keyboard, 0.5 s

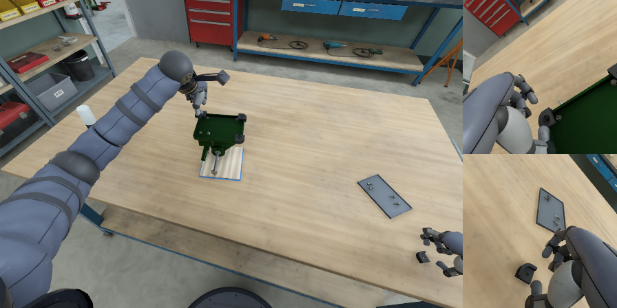R 551 611 150, -1 100 7, -12 -7 99, 23, tips 16 21 107, 17 73 108, 7 43 74, -10 40 66, -21 39 60. L -95 418 537, 0 100 0, -11 0 -99, 22, tips 17 -21 107, 17 -73 107, 6 -44 74, -10 -40 66, -21 -39 59. Base. Head 7 50. Camera 637, 0 77 64, 100 0 0

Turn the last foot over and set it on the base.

R> a1 f22 s1 x1
